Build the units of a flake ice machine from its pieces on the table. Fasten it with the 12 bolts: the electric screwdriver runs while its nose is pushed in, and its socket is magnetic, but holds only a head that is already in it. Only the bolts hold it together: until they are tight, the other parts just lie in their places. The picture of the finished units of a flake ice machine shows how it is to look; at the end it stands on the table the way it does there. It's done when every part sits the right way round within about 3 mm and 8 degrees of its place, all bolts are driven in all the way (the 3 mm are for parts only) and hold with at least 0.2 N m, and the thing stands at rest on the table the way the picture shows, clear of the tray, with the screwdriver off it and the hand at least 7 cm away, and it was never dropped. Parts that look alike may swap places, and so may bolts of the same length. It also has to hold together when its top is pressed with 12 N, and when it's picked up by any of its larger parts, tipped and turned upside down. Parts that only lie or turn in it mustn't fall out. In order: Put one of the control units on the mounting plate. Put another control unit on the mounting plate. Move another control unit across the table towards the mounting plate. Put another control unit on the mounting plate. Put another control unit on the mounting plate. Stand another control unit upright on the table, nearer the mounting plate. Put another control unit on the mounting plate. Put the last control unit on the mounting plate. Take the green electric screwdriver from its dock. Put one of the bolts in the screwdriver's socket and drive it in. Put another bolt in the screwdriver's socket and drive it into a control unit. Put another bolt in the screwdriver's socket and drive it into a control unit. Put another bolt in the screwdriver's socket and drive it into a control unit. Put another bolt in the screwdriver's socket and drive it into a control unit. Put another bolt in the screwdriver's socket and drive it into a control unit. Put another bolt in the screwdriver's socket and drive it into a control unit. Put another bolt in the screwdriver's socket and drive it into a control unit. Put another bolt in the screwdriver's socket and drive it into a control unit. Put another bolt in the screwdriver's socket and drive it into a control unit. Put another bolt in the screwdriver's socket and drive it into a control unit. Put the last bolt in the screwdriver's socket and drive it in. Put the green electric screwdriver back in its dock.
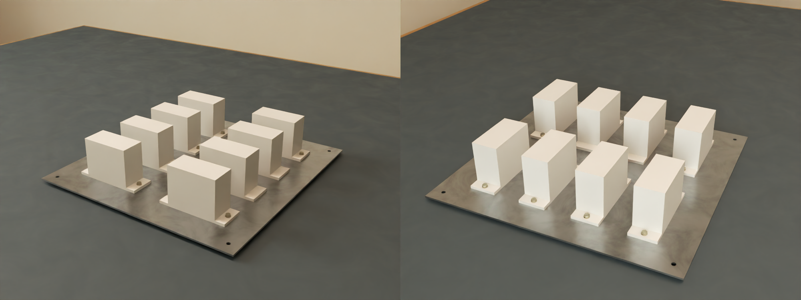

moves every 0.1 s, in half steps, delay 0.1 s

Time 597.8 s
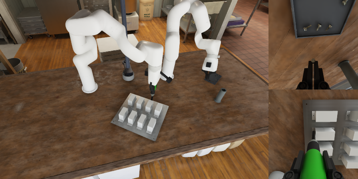C546 R531672421504600499458500409034e432580455 L647703479493590457572474435002e575576504

L431496437485572484500
L435496439483568485500
L438496439482566483500
R498510501 L440498443481562482500
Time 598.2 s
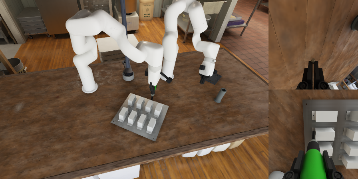C546 R531672421504600499458500409034e432580455 L632702465480586454525459412002e570576505

L440496443479562483500
L442496441478562484500
L444496444479558486500
R498512501 L444498447477556487500
